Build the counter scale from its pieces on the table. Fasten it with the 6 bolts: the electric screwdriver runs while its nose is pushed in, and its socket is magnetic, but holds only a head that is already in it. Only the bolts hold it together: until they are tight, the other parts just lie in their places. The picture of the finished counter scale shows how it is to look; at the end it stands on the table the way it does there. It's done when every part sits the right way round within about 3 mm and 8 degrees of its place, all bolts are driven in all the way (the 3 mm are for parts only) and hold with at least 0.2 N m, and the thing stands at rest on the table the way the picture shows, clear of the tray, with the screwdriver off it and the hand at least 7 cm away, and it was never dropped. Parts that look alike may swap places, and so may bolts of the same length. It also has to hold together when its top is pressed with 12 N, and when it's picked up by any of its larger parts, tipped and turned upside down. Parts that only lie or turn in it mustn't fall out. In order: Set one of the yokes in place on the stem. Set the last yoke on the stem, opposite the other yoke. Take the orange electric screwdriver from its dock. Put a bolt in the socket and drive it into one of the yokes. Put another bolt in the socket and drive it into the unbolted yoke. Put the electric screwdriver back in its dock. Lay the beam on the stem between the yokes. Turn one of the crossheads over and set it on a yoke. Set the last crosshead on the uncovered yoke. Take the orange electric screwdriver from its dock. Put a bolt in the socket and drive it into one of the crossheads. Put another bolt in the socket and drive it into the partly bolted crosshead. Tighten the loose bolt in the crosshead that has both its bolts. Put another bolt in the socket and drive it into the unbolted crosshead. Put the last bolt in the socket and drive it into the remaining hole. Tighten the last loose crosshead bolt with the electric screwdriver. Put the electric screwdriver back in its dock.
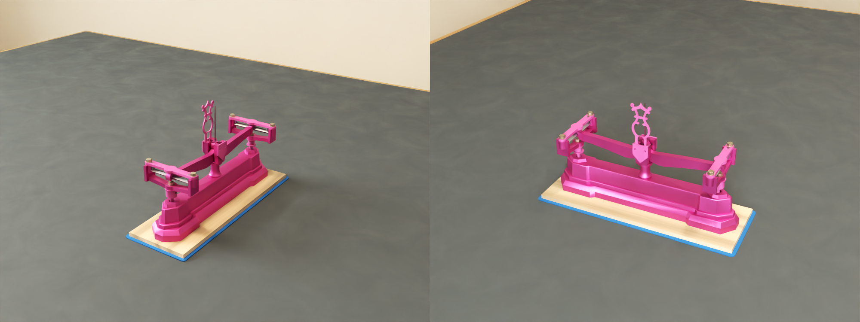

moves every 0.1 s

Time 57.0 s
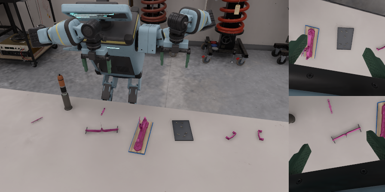C536 R441639490501600500598499481110e370604515 L536633494500600500598500481110e582596553

hold
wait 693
R500498500e501502499 L500498500
R500491500e503504497 L500491501e499490503
R500482501499500500500e504501496 L500482501499500500500e499479504
R500478501 L500478500e499473504
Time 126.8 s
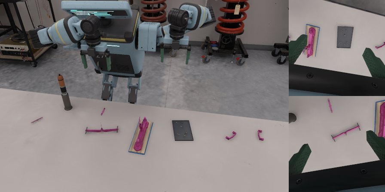C536 R441634491501600499598499481110e371604514 L536627495500600499598500481110e582592554

R500481500e505492499 L500481500e499474503
R500488499501500500500 L500488500501500500500
R500498499e504506497 L500496499
L500500499
hold
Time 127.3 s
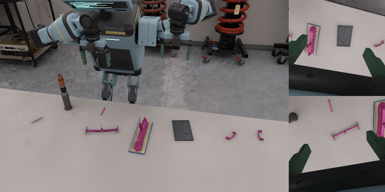C536 R441630490501600500598499481110e373603513 L536623494500600500598500481110e581583555

hold
hold
hold
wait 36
B500501500
B499505500
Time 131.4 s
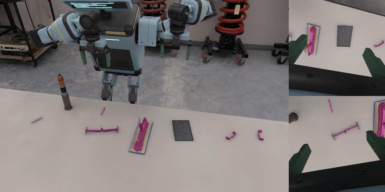C536 R441630490501600500598499481110e373603513 L536623494500600500598500481110e581583555

B497513499
B495522498
B494527498
B494528498
B494526498
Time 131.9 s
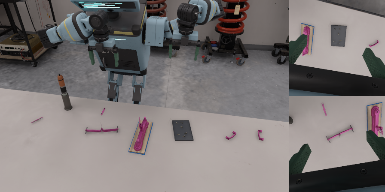C536 R453630491501600500598499480110e384603514 L547623494500600500598500480110e593583554

B495521498
B497513499
hold
B500502500
B500504500
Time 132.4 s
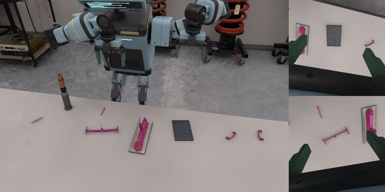C536 R458630491501600500598499480110e390603514 L553623494500600500598500480110e599583554

B500507499
B500511499
B499515499
B499517499
B499519498
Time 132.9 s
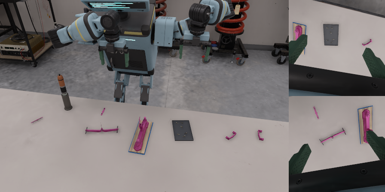C536 R464630490501600500598499480110e396603514 L559623493500600500598500480110e605583553

B499522498
B499525498
B499527498
B499529498
B499531497
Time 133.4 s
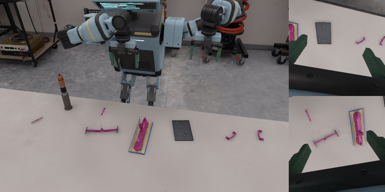C536 R477630488501600500598499479110e409603512 L572623490500600500598500479110e618583549

B499533497
B499534497
B499536497
B499537497
B498538497
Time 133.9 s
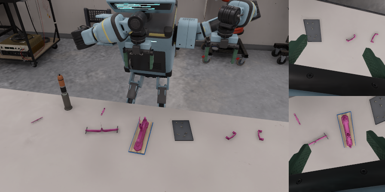C536 R494630484501600500597499478110e427603509 L589623485500600500598500478110e637583544

B498539497
B499539497
B499539497
B499540496
B498540496
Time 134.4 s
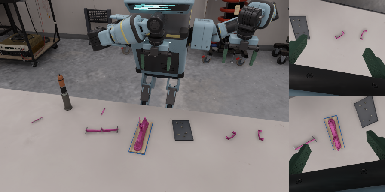C536 R514630480501600500597499477110e447603506 L609623480500600500597500477110e657583539

B498539497
B499538497
B499537497
B499537497
B499535497
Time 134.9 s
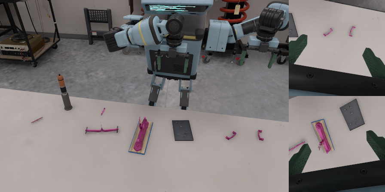C536 R533630476501600500597499475110e466603503 L628623475500600500597500476110e677583533

B499534497
B498532497
B498530497
B499528498
B499525498
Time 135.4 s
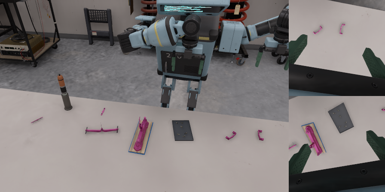C536 R549630473501600500597499474110e482603500 L644623471500600500597500475110e693583528

B499523498
B500521498
B500518499
B499515499
B499512499
